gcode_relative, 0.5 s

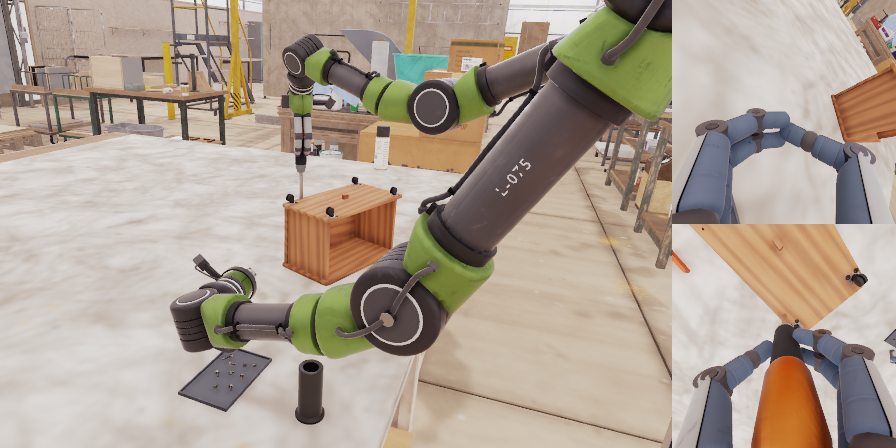R 789 -304 309, -2 0 -100, -68 73 1, 19, tips 0 -18 143, 12 17 144, -12 19 144. L 696 63 93, 65 -57 -51, -30 -80 52, 0, tips 0 5 129, 12 -3 131, -12 -5 131. Base. Camera 85 676 565, 48 -80 -35, -85 -53 4

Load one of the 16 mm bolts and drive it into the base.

T1 G91 G1 X0.1 Y0.0 Z-0.8 A0.0 B0.0 C0.0 S4.4
